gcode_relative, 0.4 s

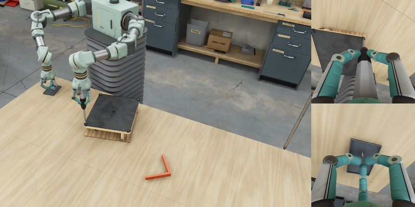R 517 -122 30, 0 0 -100, 18 -98 0, 10, tips 0 -13 132, 11 7 133, -12 7 133. L 637 374 252, 1 1 -100, 94 -35 1, 22, tips 0 18 145, 12 -7 147, -20 -13 146. Base. Camera 1358 1321 1162, -65 -45 -61, -61 79 8

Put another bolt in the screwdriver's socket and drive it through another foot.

T1 G91 G1 X0.0 Y0.0 Z0.0 A0.0 B0.0 C0.0 S10.1
T2 G91 G1 X-0.6 Y0.4 Z-7.5 A0.0 B0.0 C0.0 S6.8
